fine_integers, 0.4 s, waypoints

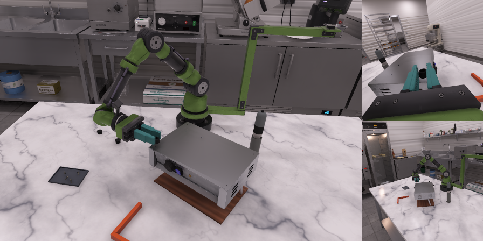R 367 -127 189, 43 90 -5, 90 -43 0, 22. Camera 1017 -8 666, -85 -4 -53, -6 100 2
36680,-12676,18940,-15808,-9899,-14949,2211

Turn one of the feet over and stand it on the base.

36783,-12617,17373,-15696,-9835,-15035,1661
